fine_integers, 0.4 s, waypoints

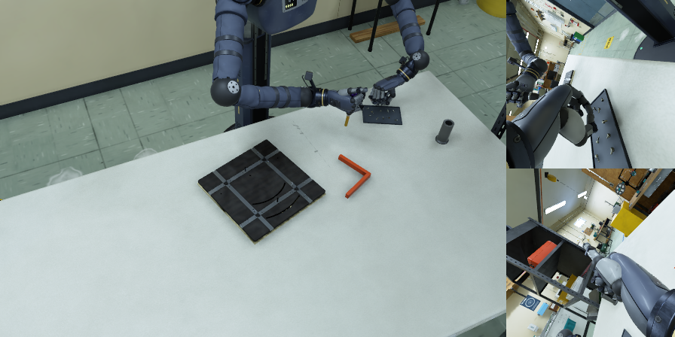R 505 -9 259, 27 94 21, 96 -28 3, 0, tips 67 94 80, 22 35 69, 6 30 60, -11 27 57, -28 41 72. L 452 167 33, 25 -38 -89, 61 78 -16, 0, tips 17 -39 106, 19 -52 108, 6 -44 68, -10 -41 61, -21 -40 55. Base. Camera 1246 -1119 1369, -49 41 -77, 64 77 0
50464,-852,25857,-12199,-9545,-15451,0,6705,9443,7987,2163,3541,6875,555,3023,6018,-1096,2690,5657,-2785,4134,7205,45244,16706,3323,8496,26111,-4067,0,1734,-3939,10589,1904,-5224,10782,642,-4376,6787,-969,-4084,6094,-2110,-3991,5508,0,0,0

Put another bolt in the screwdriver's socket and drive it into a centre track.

56095,11986,23456,-12177,-6134,-13969,0,6402,9600,8014,2174,3594,6536,530,3244,5856,-1173,2848,5391,-2785,4123,7052,46361,16918,3131,7863,21894,-4730,100,1745,-4162,10470,1940,-4961,10632,632,-4374,6773,-985,-4038,6137,-2114,-3921,5487,-5,1,0
